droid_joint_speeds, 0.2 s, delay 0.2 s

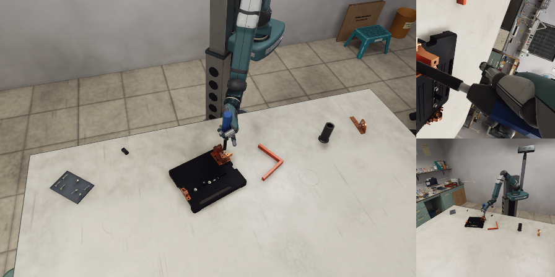R joints 73 42 115 -47 -75, 223 -618 167, -35 -84 -43, 93 -38 -1, 0, tips 65 96 79, 21 36 84, 5 31 74. Torso joints 636. Base. Camera 612 -1255 1047, -36 54 -76, 83 56 0

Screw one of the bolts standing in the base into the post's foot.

[0.00, 0.04, -0.02, -0.02, 0.00, 1.00, 0.000, 0.000, 0.000, 0.000, 0.000, 0.000, 0.000, 0.000, 0.000, 0.000, 0.000, 0.000, 0.00]
